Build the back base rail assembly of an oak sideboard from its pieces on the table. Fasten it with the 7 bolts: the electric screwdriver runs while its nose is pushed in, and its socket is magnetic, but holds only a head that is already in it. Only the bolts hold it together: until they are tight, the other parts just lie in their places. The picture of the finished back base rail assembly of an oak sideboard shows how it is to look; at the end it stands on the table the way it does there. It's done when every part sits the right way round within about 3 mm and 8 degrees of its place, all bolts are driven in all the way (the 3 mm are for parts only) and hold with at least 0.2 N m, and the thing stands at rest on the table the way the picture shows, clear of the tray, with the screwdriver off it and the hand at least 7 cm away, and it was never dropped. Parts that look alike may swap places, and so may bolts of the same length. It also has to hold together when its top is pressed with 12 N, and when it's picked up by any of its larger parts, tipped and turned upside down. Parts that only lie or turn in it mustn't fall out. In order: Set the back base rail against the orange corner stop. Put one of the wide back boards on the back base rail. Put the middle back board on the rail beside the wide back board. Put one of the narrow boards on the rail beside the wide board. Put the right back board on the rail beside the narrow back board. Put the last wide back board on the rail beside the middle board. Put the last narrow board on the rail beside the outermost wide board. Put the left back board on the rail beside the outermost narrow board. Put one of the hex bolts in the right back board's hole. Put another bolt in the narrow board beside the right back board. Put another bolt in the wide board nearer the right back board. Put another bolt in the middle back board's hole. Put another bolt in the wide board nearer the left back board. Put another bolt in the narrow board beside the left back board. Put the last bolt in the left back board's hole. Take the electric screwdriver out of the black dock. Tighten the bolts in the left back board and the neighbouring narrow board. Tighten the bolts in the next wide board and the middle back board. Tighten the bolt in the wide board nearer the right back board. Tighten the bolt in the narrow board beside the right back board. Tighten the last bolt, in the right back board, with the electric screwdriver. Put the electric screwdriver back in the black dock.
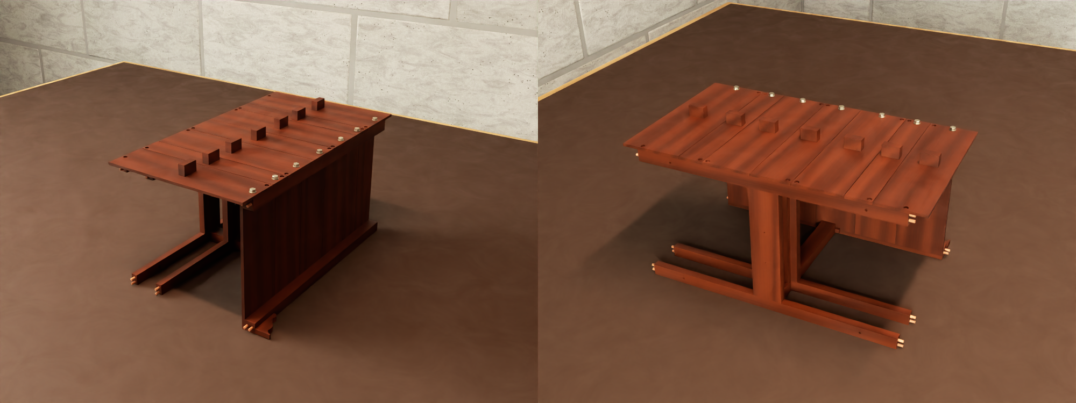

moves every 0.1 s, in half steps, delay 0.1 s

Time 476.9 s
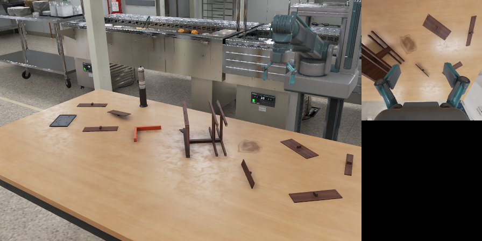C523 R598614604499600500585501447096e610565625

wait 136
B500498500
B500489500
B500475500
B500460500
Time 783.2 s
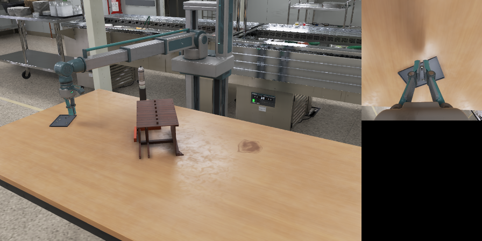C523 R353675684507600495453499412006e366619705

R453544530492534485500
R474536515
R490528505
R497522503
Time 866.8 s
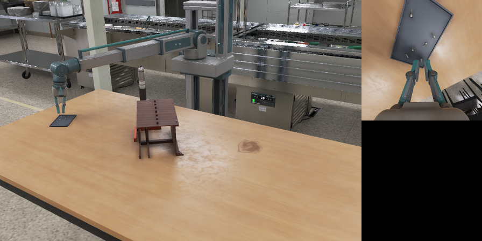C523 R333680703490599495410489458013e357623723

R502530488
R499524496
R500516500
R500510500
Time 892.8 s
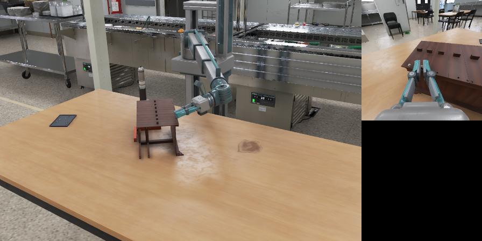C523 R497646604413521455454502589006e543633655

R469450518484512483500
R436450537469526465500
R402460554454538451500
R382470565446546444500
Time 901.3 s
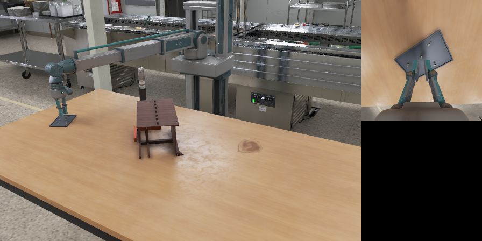C523 R340678692507600495447499415013e354621712

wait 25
R501502498
R507512496502506501500
R513522491502510499500
R518532489502514499500
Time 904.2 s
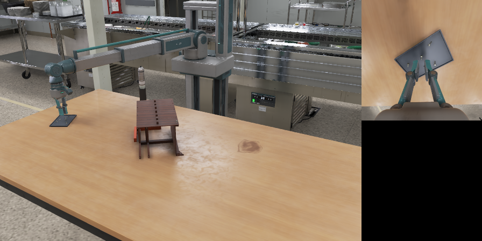C523 R340678692508600495447500415013e354621712

R519536487502514499500
R516534490500510500500
R510530495
R505522497500504500500
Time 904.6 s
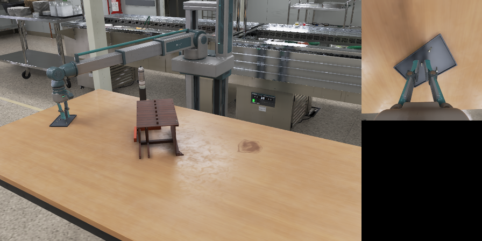C523 R343683690508600496441501419013e356626710

R502514499
hold
hold
hold
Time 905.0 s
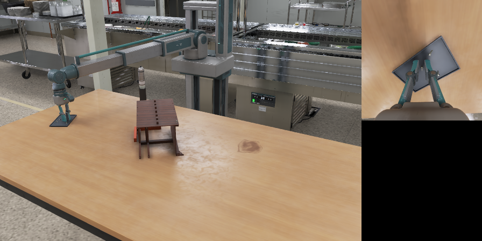C523 R344686690508600495440501420013e357628710

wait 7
R498500499499498502487
hold
hold
R500500500498500499500
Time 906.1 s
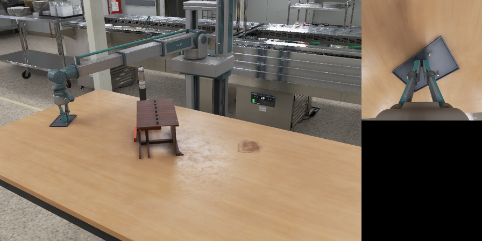C523 R344686690507600495440500420007e357628710

hold
hold
R500500500500500500500
hold
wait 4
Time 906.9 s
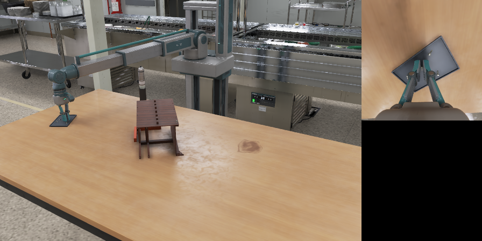C523 R344686690507600495440500420006e357628710

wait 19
R502488501
R506470500502496501500
R526450491505484506500
R556436475509462513500
R584434459513440519500
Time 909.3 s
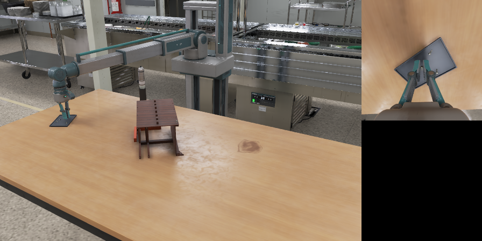C523 R345682689507600495442500419006e358625710

R602436445518424524500
R610442439519416527500
R615446437521414527500
R617446437523412526500
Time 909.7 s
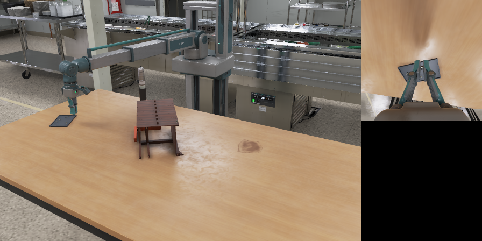C523 R360672681494600505478503402006e376616700

R619448438526412525500
R619450438528412525500
R619448438528412523500
R619446438530414524500
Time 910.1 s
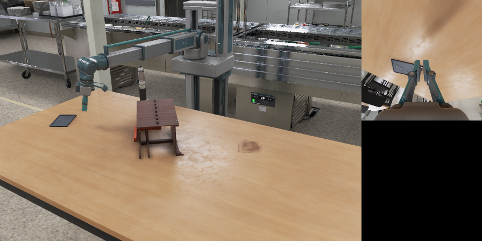C523 R378664672477597511523517404006e401610688

R619444438532414524500
R622444437534416525500
R622444437537416524500
R622444435541416525500
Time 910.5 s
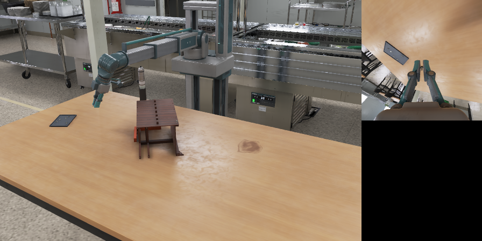C523 R394656664461591513555534424006e427606679

R620444436542418525500
R620444436544418526500
R620444436545420524500
R620444436547422525500
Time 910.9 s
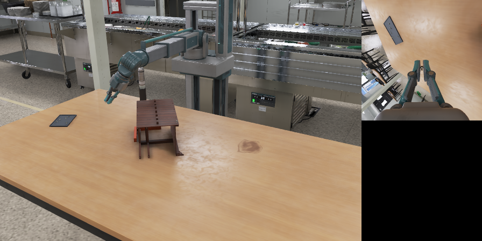C523 R414647653443581510576557469006e451603671

R617444437549424525500
R617444437550424528500
R617446437552426528500
R617448437553428531500
